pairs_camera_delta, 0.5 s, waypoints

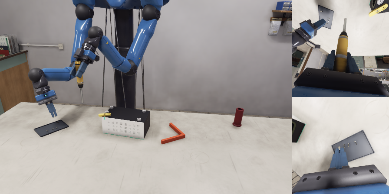R -481 93 1129, 37 92 10, -85 38 -37, 2. L -334 -110 1027, -38 91 -17, 81 23 -54, 34. Base. Camera 609, 1 -92 -39

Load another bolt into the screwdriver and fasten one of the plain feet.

R: position x=+66 y=-35 z=+17 rotation rx=-36.0 ry=-9.9 rz=-27.8 grip=+3 | L: position x=-71 y=-5 z=+30 rotation rx=+0.4 ry=+5.0 rz=+2.1 grip=-10 | base forward=+0 left=+0 turn_left=+0.0
